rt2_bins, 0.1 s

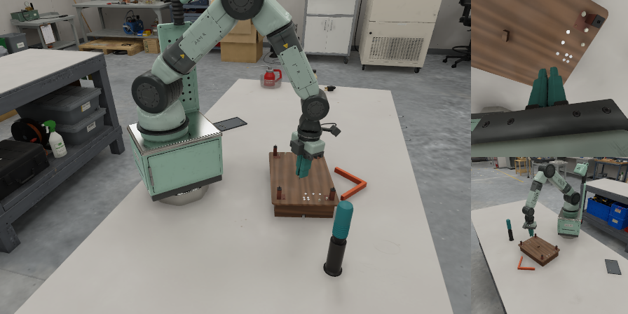R 287 304 141, -3 -5 -100, 100 4 -4, 6. Camera 920 -245 697, -76 39 -52, 46 89 -2

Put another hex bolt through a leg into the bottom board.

0 130 119 121 123 128 117 255
